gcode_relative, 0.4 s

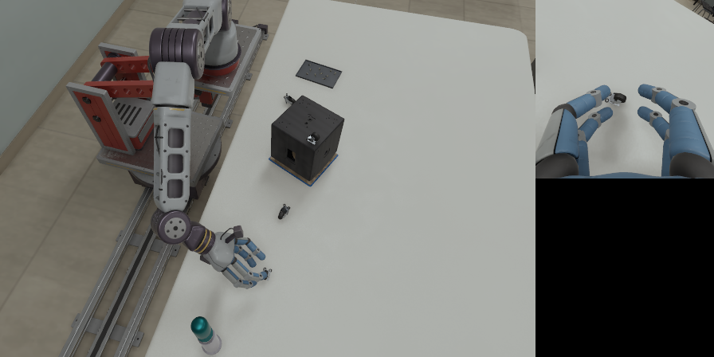R 658 -684 62, 75 5 -66, 32 -90 30, 38, tips 18 -27 146, 18 27 146, -18 27 146, -18 -27 146. Base. Camera 780 -999 1001, -15 52 -84, 96 28 0

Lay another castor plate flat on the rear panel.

G91 G1 X5.1 Y-7.8 Z0.2 A-9.4 B16.2 C19.0 S37.9
